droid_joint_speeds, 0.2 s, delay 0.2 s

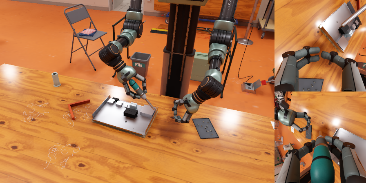R joints 15 -1 78 41 -92 68, 506 -78 233, 1 66 -75, 41 -69 -60, 19, tips 0 -18 145, 12 19 146, -12 16 146. L joints 18 -2 61 32 -80 37, 509 92 140, 0 -55 -84, -74 -57 36, 2, tips 0 10 129, 12 -9 130, -12 -9 130. Torso joints 932. Base. Camera 1317 167 827, -78 -26 -57, -32 95 2

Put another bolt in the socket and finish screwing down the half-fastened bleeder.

[-0.41, 0.15, 0.55, -0.54, -0.15, 0.46, 0.97, 0.000, 0.000, 0.000, 0.000, 0.000, 0.000, 0.000, 0.000, 0.000, -0.51, 0.00, 0.49, -0.59, 0.13, -0.79, 0.95, 0.000, 0.000, 0.000, 0.000, 0.000, 0.000, 0.000, 0.000, 0.000, 0.000, 0.000, 0.000, 0.00]
